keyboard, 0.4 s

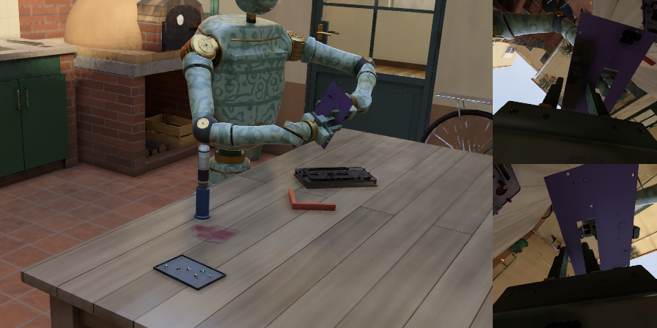R 325 496 2042, 73 -1 68, -59 -50 63, 27. L 293 458 2113, -73 0 -68, 59 50 -64, 43. Base. Camera 692, 1 30 95, 100 -5 0

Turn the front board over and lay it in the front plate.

R> s1 x8 L> d28 w24
